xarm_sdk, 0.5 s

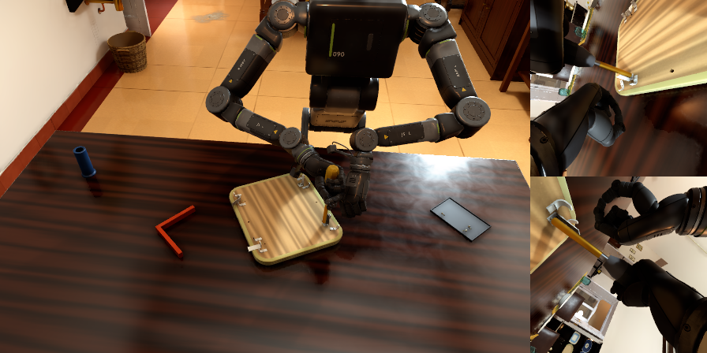R 576 -58 177, 100 0 -10, -1 99 -11, 0, tips 15 59 117, 23 48 123, 5 41 119, -10 39 73, -22 37 70. L 488 28 44, 17 30 -94, -87 50 0, 0, tips 18 -40 106, 19 -51 108, 6 -43 68, -10 -42 61, -21 -40 55. Base. Camera 1302 -142 943, -73 -8 -68, -11 99 -1
right.set_servo_cartesian([575.9, -58.1, 177.3, -131.6, 81.7, -131.2])
right.set_gripper_position(0)
right.move_thumb(15.2, 58.8, 117.0)
right.move_index(22.8, 47.8, 123.0)
right.move_middle(4.9, 41.1, 118.7)
right.move_ring(-9.9, 38.6, 73.2)
right.move_little(-21.7, 36.7, 70.2)
left.set_servo_cartesian([487.7, 28.2, 44.4, -180.0, 20.3, -119.8])
left.set_gripper_position(0)
left.move_thumb(17.6, -40.2, 105.9)
left.move_index(19.3, -51.3, 107.8)
left.move_middle(6.3, -43.4, 67.6)
left.move_ring(-9.8, -41.6, 60.7)
left.move_little(-21.0, -40.2, 54.6)
base.move(0.0, 0.0, 0.0)

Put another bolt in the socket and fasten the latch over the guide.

right.set_servo_cartesian([575.9, -58.9, 171.2, -130.0, 81.9, -129.6])
right.move_thumb(21.2, 65.7, 113.3)
right.move_index(19.6, 38.0, 118.7)
right.move_middle(5.0, 42.3, 119.5)
right.move_ring(-9.9, 40.6, 65.7)
right.move_little(-19.9, 38.9, 59.9)
left.set_servo_cartesian([488.0, 28.1, 44.3, -180.0, 20.3, -119.8])
left.move_thumb(17.9, -42.2, 104.7)
left.move_index(19.7, -49.0, 106.5)
left.move_middle(6.3, -43.5, 67.8)
left.move_ring(-9.8, -41.6, 60.3)
left.move_little(-20.7, -40.2, 54.6)
base.move(0.1, 0.1, 0.0)
